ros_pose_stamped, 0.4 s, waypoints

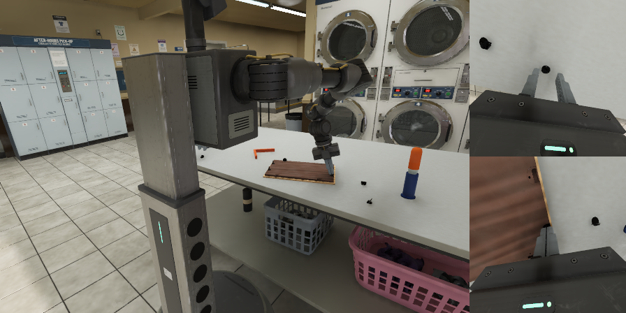R 548 -273 37, 10 -27 -96, 33 -90 29, 0. L 419 458 62, 14 1 -99, 6 -100 0, 34. Base. Camera -520 -654 492, 70 64 -32, 66 -75 -5
right_pose: {position: {x: 0.5477, y: -0.2734, z: 0.0372}, orientation: {x: 0.974, y: 0.174, z: 0.026, w: 0.145}}
right_gripper: {position: 0.0004}
left_pose: {position: {x: 0.4187, y: 0.4577, z: 0.0620}, orientation: {x: -0.997, y: -0.031, z: -0.070, w: 0.001}}
left_gripper: {position: 0.0339}
base: {forward: 0.0000, left: 0.0000, turn_left: 0.000}

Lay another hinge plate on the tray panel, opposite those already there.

right_pose: {position: {x: 0.5494, y: -0.2779, z: 0.0342}, orientation: {x: 0.984, y: 0.176, z: 0.005, w: 0.030}}
right_gripper: {position: 0.0000}
left_pose: {position: {x: 0.4189, y: 0.4573, z: 0.0619}, orientation: {x: -0.997, y: -0.030, z: -0.069, w: 0.001}}
base: {forward: 0.0000, left: 0.0000, turn_left: 0.001}
